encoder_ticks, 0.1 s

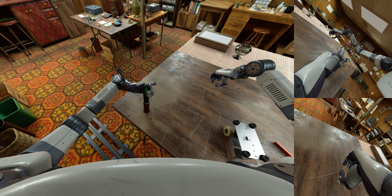R joints 27 67 -21 94 75 -62 -9, 559 -438 174, 0 0 -100, 94 34 0, 7, tips 17 31 106, 18 63 107, 6 43 75, -10 40 66, -21 39 59. L joints 39 19 -44 75 129 -85 4, 428 -21 223, -91 -42 0, -42 91 -1, 0, tips 59 -98 79, 22 -50 77, 5 -50 80, -12 -51 81, -30 -57 84. Torso joints 704. Base. Head -2 54. Camera 123 -2 646, 59 -2 -81, -3 -100 0
2360,2806,1805,3113,2905,1340,1943,7,17,31,106,18,63,107,6,43,75,-10,40,66,-21,39,59,2493,2263,1543,2897,3512,1087,2090,0,59,-98,79,22,-50,77,5,-50,80,-12,-51,81,-30,-57,84,704,0,0,2048,2030,2664

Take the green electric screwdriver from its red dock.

2361,2806,1805,3113,2905,1339,1943,7,18,32,106,18,63,107,6,43,75,-10,40,65,-21,40,59,2499,2268,1527,2902,3522,1100,2087,0,55,-100,78,22,-49,74,5,-49,76,-12,-50,78,-30,-56,83,704,0,0,2048,2031,2664
